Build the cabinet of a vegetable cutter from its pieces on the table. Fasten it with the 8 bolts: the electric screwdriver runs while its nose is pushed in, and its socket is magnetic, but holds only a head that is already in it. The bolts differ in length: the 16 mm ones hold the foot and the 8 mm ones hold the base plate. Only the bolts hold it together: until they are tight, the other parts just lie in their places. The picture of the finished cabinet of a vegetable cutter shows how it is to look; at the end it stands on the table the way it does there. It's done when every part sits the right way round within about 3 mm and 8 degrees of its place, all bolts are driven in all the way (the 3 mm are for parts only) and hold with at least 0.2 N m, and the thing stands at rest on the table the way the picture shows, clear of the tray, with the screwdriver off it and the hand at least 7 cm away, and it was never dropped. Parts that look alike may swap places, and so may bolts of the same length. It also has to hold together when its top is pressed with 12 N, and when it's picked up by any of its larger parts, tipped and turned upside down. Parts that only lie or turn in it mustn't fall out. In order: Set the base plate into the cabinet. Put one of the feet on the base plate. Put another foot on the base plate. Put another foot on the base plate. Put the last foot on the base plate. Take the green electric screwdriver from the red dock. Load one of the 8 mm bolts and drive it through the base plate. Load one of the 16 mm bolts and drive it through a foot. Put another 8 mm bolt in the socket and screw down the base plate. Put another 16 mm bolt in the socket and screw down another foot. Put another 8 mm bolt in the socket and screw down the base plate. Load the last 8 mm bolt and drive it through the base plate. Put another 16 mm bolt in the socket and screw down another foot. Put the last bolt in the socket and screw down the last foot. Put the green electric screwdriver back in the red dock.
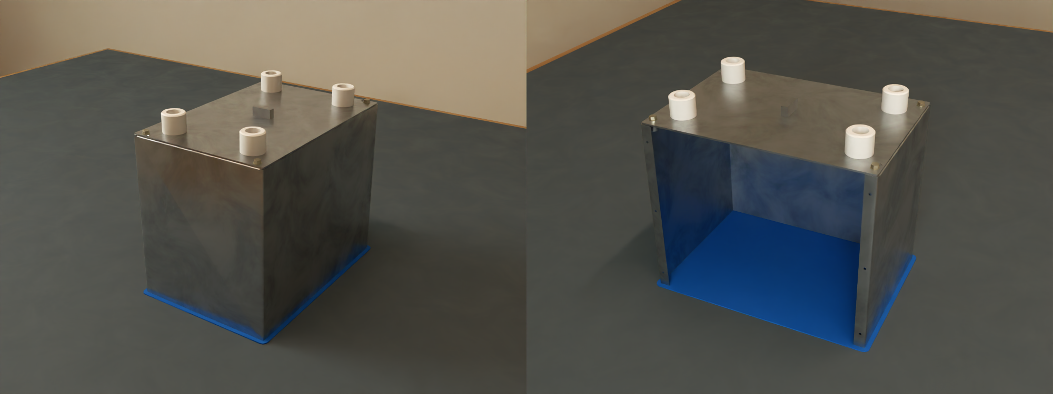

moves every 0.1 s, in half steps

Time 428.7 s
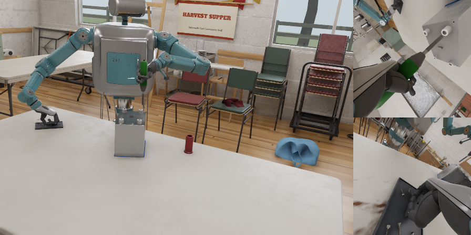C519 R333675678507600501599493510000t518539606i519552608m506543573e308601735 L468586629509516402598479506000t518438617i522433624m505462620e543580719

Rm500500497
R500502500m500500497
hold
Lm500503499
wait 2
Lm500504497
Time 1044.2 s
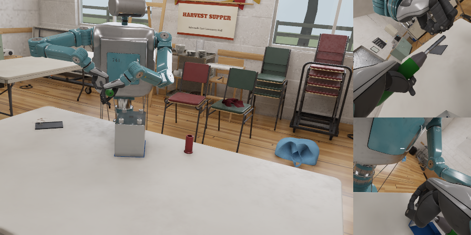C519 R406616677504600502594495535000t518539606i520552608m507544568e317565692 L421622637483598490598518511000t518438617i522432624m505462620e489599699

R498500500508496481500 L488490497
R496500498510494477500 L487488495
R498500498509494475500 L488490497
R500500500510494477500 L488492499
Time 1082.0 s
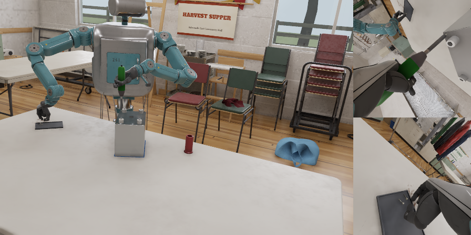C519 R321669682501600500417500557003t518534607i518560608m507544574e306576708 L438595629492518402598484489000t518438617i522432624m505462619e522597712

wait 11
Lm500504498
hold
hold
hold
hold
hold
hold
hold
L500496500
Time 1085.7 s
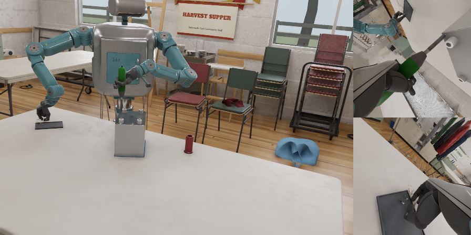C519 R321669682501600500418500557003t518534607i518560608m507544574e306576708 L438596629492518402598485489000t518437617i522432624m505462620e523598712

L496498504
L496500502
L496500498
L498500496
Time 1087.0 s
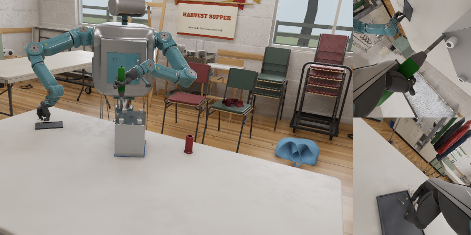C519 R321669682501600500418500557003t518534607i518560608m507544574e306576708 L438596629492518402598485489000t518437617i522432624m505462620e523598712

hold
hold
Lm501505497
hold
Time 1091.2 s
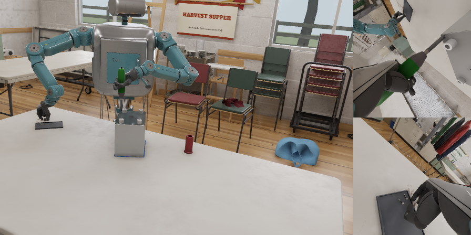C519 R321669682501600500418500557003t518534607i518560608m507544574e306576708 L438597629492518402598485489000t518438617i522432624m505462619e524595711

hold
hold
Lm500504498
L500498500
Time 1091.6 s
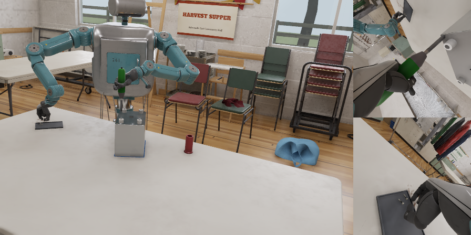C519 R321669682501600500418500557003t518534607i518560608m507544574e306576708 L438597629492519402598485489000t518438617i522432624m505462619e526592710

L502482500
L502468500
L500454500
L500462502
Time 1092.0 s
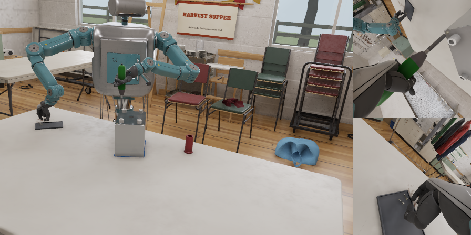C519 R321669682501600500418500557003t518534607i518560608m507544574e305576708 L439592629492518402598484489000t519438617i522432624m505462620e526589708

L498480500
L500492500
hold
hold
hold
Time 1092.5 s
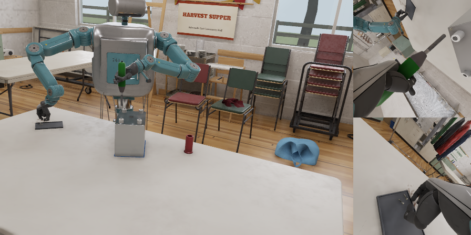C519 R321669682501600500418500557003t518534607i518560608m507544574e305576708 L438589629492518402598484489000t519438617i522432624m505462620e527588707

hold
hold
Lt504484490
hold
hold
hold
hold
hold
hold
hold
hold
hold
hold
Li499518494
hold
hold
hold
hold
hold
hold
hold
hold
hold
hold
hold
hold
hold
hold
hold
hold
hold
hold
hold
Li498518494
hold
hold
hold
hold
Lm500504498
hold
hold
hold
hold
hold
hold
hold
hold
hold
hold
hold
hold
hold
hold
hold
hold
hold
hold
hold
hold
hold
hold
hold
hold
hold
hold
hold
hold
hold
hold
hold
hold
hold
hold
hold
hold
hold
hold
hold
hold
Lt503485491
hold
hold
Lt504484490m500505497
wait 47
R498504498
R491514489498498500500 Lm500504498
R484522482
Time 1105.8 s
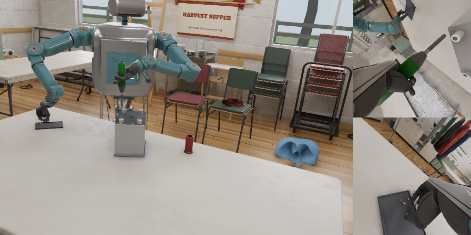C519 R320670681501600500417501556003t518534607i518560608m507544574e306577708 L438589629492518402598484489000t518438617i522433624m505462620e527588707

R486524485500498500500
R493520493
R496510498 Lm500505497
hold
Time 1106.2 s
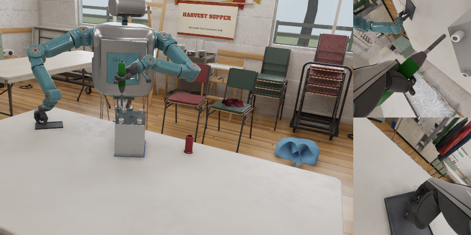C519 R318674679501600500417501555003t518534607i518560608m507544574e308579707 L438589629492518402598484489000t518438617i522433624m505461620e527588707

R500500500
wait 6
R500504500
R500506500
R500508500
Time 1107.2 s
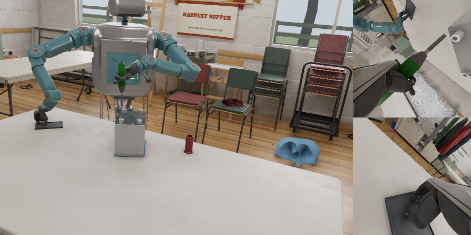C519 R318675679501600500417501555003t518534607i518560608m507544574e308579707 L438589629492518402598484489000t518438617i522433624m505462620e527588707

R502508500
R500500500
R500498502
Ri500500501
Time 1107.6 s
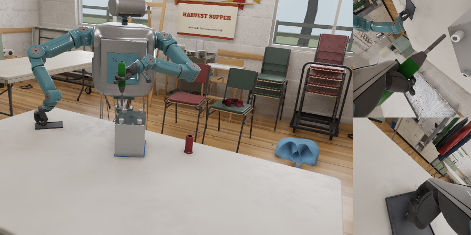C519 R318675679500600500417500555003t518534607i518560607m507544574e308579707 L439589629492518402598484489000t518438617i522433624m505462620e527588707

hold
hold
hold
hold
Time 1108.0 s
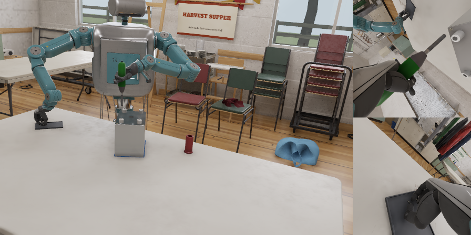C519 R318675679501600500417501555003t518534607i518560608m507544574e308579707 L439589629492518402598484489000t518438617i522433624m505462620e527588707

hold
Rt499503500i500496500
Rt500505500i501495500
Rt500504500i501495500
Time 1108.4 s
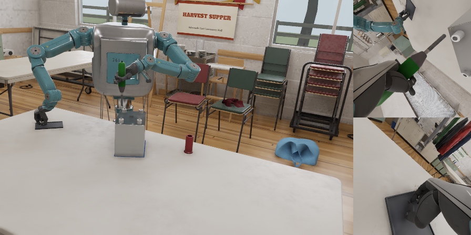C519 R318675679501600500417501555001t517535607i518558608m507544574e308579707 L438589629492518402598484489000t518438617i522433624m505462620e527588707

Ri501495500
Rt500501500i500495500
Rt500501500
Rt500504500
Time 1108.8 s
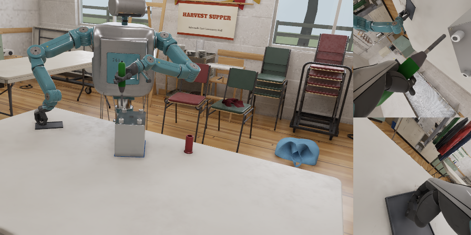C519 R318675679501600500417501555000t518539607i519552608m507544574e308579707 L438589629492518402598484489000t518438617i522433624m505462620e527588707

R500502500t500500499i500499499
Rt500501499i501497498m500500499
Rm500500497
hold
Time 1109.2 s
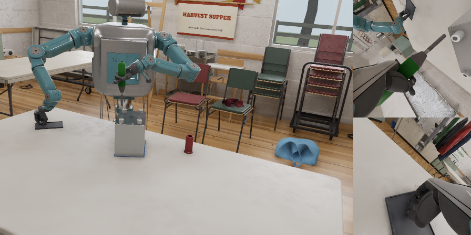C519 R318675679501600500417501555000t518539606i519551608m507544573e308579707 L438589629492518402598484489000t518438617i522433624m505462620e527588707

Rm500500497
Rm500500497
hold
R500502500
hold
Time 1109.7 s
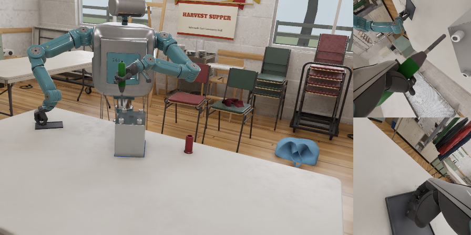C519 R318675679501600500417501555000t518539606i520551608m507544568e308579707 L439589629492518402598484489000t518438617i522433624m505462620e527588707

hold
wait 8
Re497526525
hold
hold
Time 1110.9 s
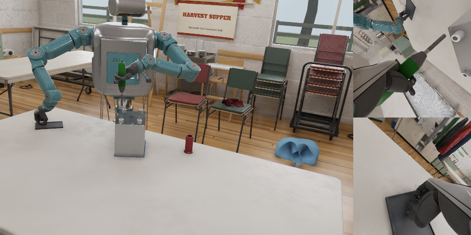C519 R318675679501600500417501556000t518538606i520551608m507544568e307582710 L438589629492518402598484489000t518438617i522433624m505462620e527588707

Rt501502499i500498499
hold
hold
hold
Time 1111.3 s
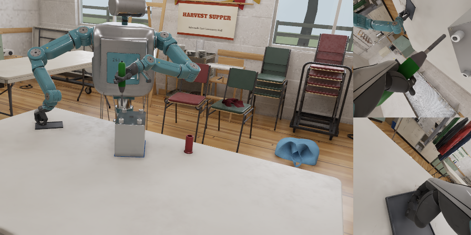C519 R318675679501600499417501555000t518538606i519551608m507544568e307582710 L439589629492518402598484489000t518438617i522433624m505462620e527588707

hold
Lt505484490
hold
hold
hold
hold
hold
Lt504484490
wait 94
R502494502 L498500500504500502500
R504476502500502500500 L496504500510498503500
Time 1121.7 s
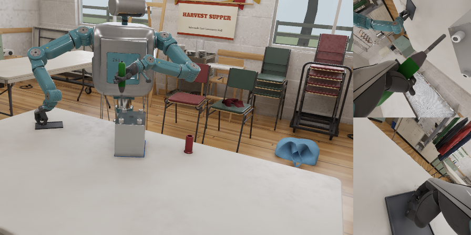C519 R319674679501600500417501555000t518538606i519551608m507544568e307582710 L438590629492519402598485489000t518438617i522433624m505462620e527588707

R512458501500508500500 L494508501519498504500
R528452499500522500500 L492512501523498506500
R544458499502532500500 L490514499525496505500
R550466498502536500500 L490514499527496505500
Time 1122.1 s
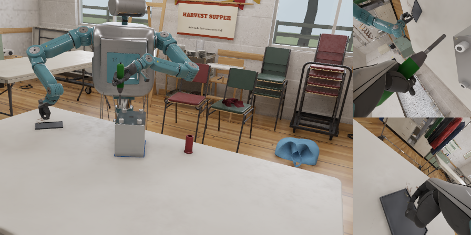C519 R326665679501600500428501569000t518538606i519551608m507544568e307580709 L437593629494534406599490490000t518438617i522433624m505462620e525587705

R550470498502538500500 L492514499527496505500
R550470498502538500500 L492514499527496507500
R550470498502538500500 L490516499527498507500
R550470498502538500500 L490514497527498505500
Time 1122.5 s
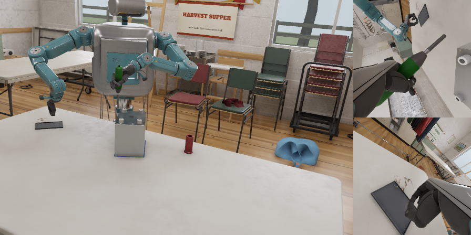C519 R336658678500600500450500586000t518538606i519551608m507544568e310581706 L435598629494550414599496490000t518438617i522433624m505462620e522585702

R550470500500538498500 L490514497525496505500
R550470500500536500500 L490514499525496507500
R550470500502536500500 L492514499527496507500
R550470498502538500500 L492512499527496505500
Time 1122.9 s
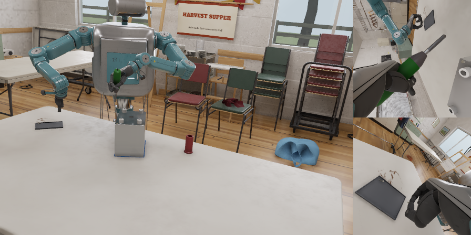C519 R347651678501600501475500597000t518538606i519551608m507544568e312581703 L433602629494565424600502493000t518438617i522433624m505462620e519583699

R548470499502538498500 L492512499525498505500
R550470500502536498500 L490514499525498507500
R550470500500536500500 L492514497527496507500
R550470500500538500500 L492516497527496505500
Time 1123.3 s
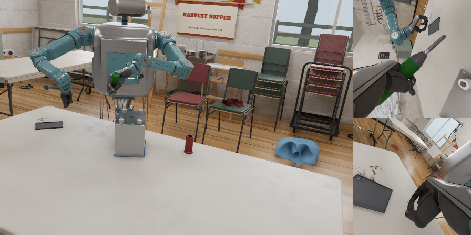C519 R357646678501600501499499600000t518538606i519551608m507544568e314581702 L431605629492576435600507496000t518438617i522433624m505462620e516582697

R550470500502538500500 L492516497525496505500
R550470500502536498500 L492514497525496507500
R552470498500536498500 L492514497525496507500
R552470498500538500500 L492516499525496505500
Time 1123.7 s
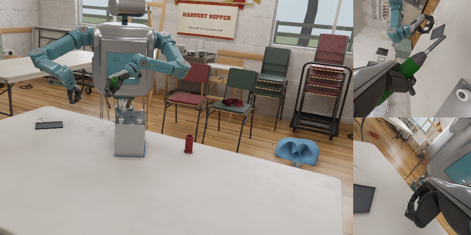C519 R368639678502600501526499596000t518538606i519551608m507544568e315581700 L429609629490586450599511500000t518438617i522433624m505462620e512582695

R550470498502538500500 L492516497525498505500
R550470500502536498500 L492514497525498507500
R550470498500536498500e499492494 L492514497525496507500
R550470500500538500500 L492516497525496505500
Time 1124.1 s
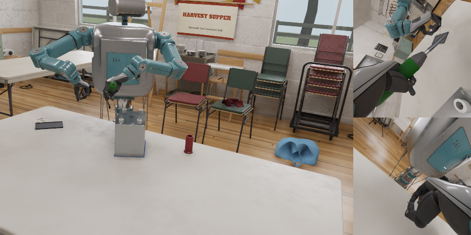C519 R380632677502600501555498584000t518538606i519551608m507544568e315581699 L427614629487594468599516505000t518438617i522433624m505462620e507582693

R548470501500538500500 L491516495525496505500
R548468501502538498500 L491514495525496505500
R548470501502536498500 L490516499525496505500
R550470498500536498500 L489516509521496506500
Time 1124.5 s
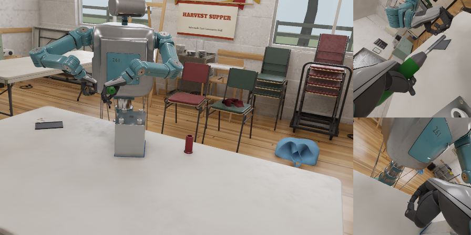C519 R391625677502600501575497566000t518538606i519551608m507544568e316580698 L424618629484597484598518511000t518438617i522433624m505462620e501582691

R550470498500538500500 L488516521517498504500
R550470500502538500500 L487510530
R548470501502536498500 L487506532504500500500
R544472499500532498500 L489504531
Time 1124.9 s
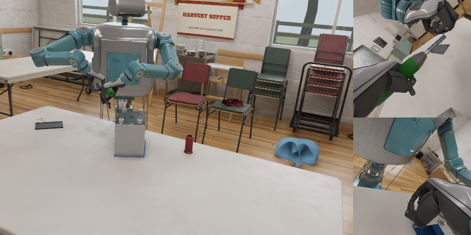C519 R401619677503600501590497543000t518538606i519551608m507544568e317579697 L422621635483598490597518513000t518438617i522433624m505462620e501585692

R536476498500526500500 L491504525
R520486500500516500500 L496502515
R506496501
hold
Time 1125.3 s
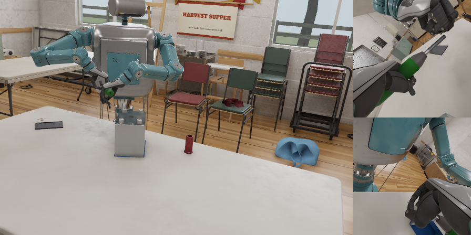C519 R405616677503600501594497534000t518538606i519551608m507544568e318578695 L421621638483598490597518513000t518438617i522433624m505462620e502586694

hold
hold
hold
hold
hold
hold
Lm500504498
hold
hold
hold
hold
hold
hold
hold
hold
hold
hold
hold
hold
hold
hold
hold
Li499517494m500505497
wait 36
R502500500499502506500 L498496500
R502500500496504515500 L494494497
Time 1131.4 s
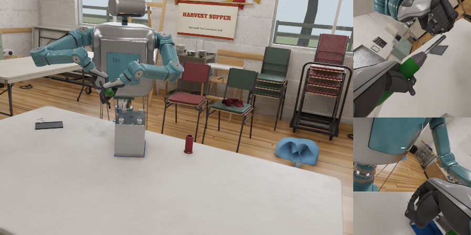C519 R405617677502600501594497534000t518538606i519551608m507544568e319578695 L421621638483598490597518513000t518438617i522433624m505462620e502586693

R502500502492504521500 L491492495
R500500502490506523500 L491492495
R502500502492506523500 L492494497
R502500502493506525500t500502499 L490494499
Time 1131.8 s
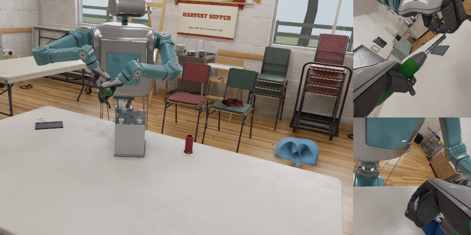C519 R404617677485599495594516529000t518538606i519551608m507544568e323576691 L419620637483598490598518513000t518438617i522433624m505462620e500585693

R502500502492506523500 L492494499
R502500500492504521500 L492494501
R502498500494504517500
hold
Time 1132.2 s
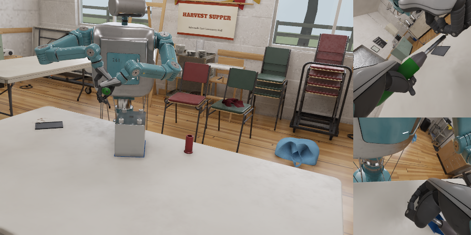C519 R404617677470595491592532525000t518538606i519551608m507544568e329573686 L417620637483598490598518513000t518438617i522433624m505462620e498585692

R500498502
hold
hold
hold
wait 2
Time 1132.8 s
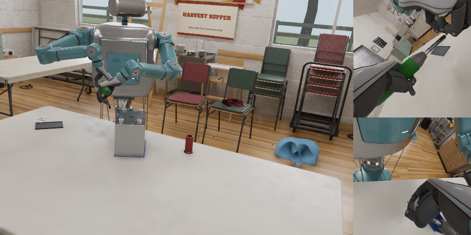C519 R404616677469595491591532524000t518538606i519551608m507544568e329573686 L417620637483598490598518513000t518438617i522433624m505462620e498585692

hold
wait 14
Ri500498498
hold
hold
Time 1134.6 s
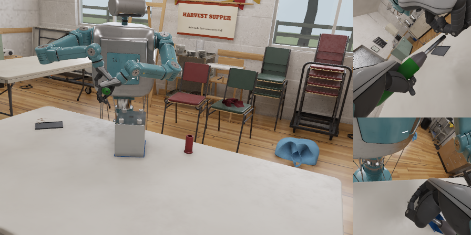C519 R404616677469595491591532524000t518539606i519551608m507544568e329573686 L417620637483598490598518513000t518438617i522433624m505462620e498585692

hold
Rt500501500
hold
hold
hold
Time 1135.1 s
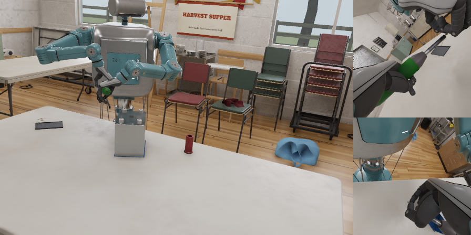C519 R404616677469595491591532524000t518538607i519551607m507544568e329573686 L417620637483598490598518513000t518438617i522433624m505462620e498585692

Rt500502499
hold
Ri500498499
hold
hold
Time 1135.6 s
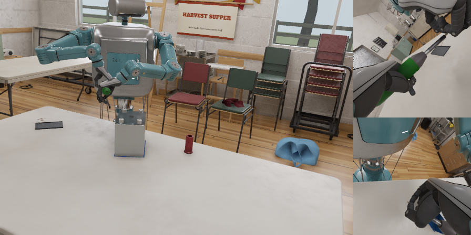C519 R404616677469595491591532524000t518538607i519551607m507544568e329573686 L417620637483598490598518513000t518438617i522433624m505462620e498585692

hold
Lt505484490
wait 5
Ri500498500
hold
hold
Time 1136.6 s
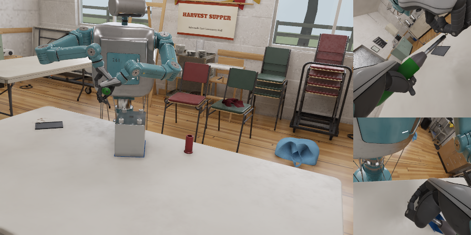C519 R404616677469595491591532524000t518538607i519551608m507544568e329573686 L417620637483598490598518513000t519438617i522433624m505462620e498585692

hold
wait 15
L498496502
L495496507
L495496509
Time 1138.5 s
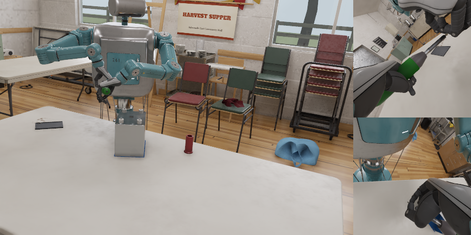C519 R404616677469595491591532524000t518538607i519551608m507544568e329573686 L417620637483598490598518513000t519438617i522433624m505462620e498585692

L497498506
L500500504
hold
L500498502
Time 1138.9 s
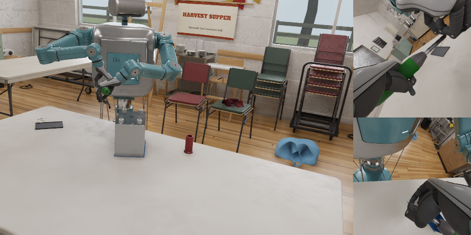C519 R404616677469595491591532524000t518538607i519551608m507544568e329573686 L416620638483598490598518513000t519438617i522433624m505462620e499586692

L500496502
Rt499502498
L500496502
hold
Rt500502499 L498496502
